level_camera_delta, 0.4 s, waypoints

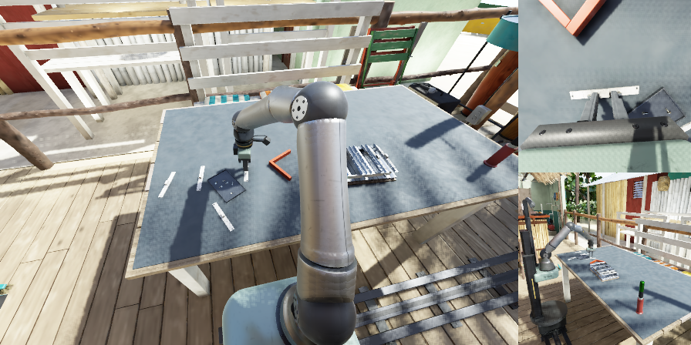R -57 603 583, 0 100 0, 1 0 -100, 23. Base. Camera 630, 0 74 67, 100 0 0

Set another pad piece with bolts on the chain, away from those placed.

R501502500500499500494
